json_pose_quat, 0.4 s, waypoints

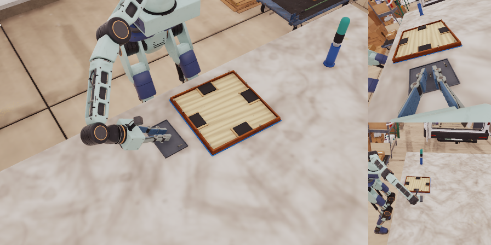R 496 -280 37, 3 82 -57, 100 -4 0, 19. Base. Camera 1214 -657 1099, -53 34 -78, 56 83 -1
{"arm": {"position": [0.496, -0.280, 0.037], "rotation": [0.320, -0.640, -0.614, -0.333], "gripper": 0.019}, "base": [0.000, 0.000, 0.000]}

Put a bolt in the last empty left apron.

{"arm": {"position": [0.494, -0.281, 0.023], "rotation": [0.326, -0.627, -0.628, -0.326], "gripper": 0.010}}
